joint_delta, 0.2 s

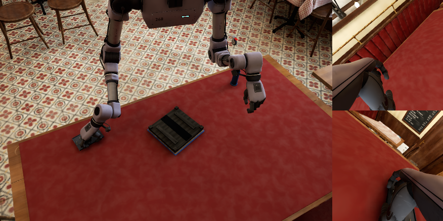R joints -13 16 76 -25 -56 90, 323 -487 2, 2 0 -100, 31 -95 1, 24, tips 16 20 108, 23 74 109, 5 43 74, -11 40 66, -27 38 59. L joints -1 6 127 5 -89 4, 442 289 273, 0 -1 -100, -100 0 0, 16, tips 15 -25 108, 23 -68 109, 5 -43 74, -11 -40 66, -27 -37 59. Torso joints 588. Base. Camera 1144 -238 1205, -63 12 -77, 19 98 0

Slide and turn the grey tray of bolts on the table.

R494503507505496496496t497504499i500500500m500500500r500500500l500500499 L498498501499500499501t500500500i500500500m500500500r500500500l500500500
